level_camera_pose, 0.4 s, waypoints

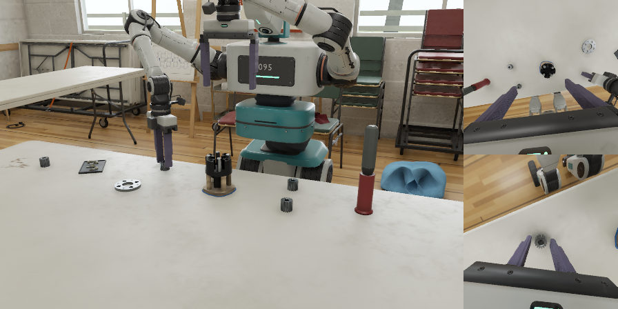R -236 485 1334, 0 100 0, 59 0 -80, 50. L -9 190 1141, 0 100 -1, -90 0 43, 128. Base. Camera 515, 0 33 94, 100 1 0
R441621584500600500559500420050 L498547535500600499410500543128 B500500500

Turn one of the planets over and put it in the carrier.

R441621584500600500559500420001
